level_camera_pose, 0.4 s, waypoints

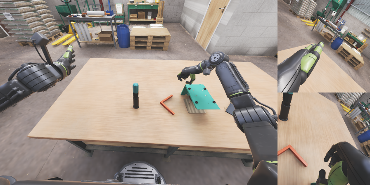R 306 435 499, 0 100 0, -78 0 63, 11, tips 17 29 106, 17 66 108, 7 43 74, -10 41 66, -21 39 59. L -245 232 430, 60 36 71, 76 0 -65, 30, tips 55 -104 74, 27 -144 97, 4 -153 102, -18 -145 97, -40 -121 88. Base. Head 2 47. Camera 1369, 0 73 68, 100 0 0
R576609375500600500422500563011t500500500i500500500m500500500r500500500l500500500 L439558357560536571576500435030t500500500i500500500m500500500r500500500l500500500 B500500500 E500500

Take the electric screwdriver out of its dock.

L471581357584508553554500416029t499499500r500499499l500498497
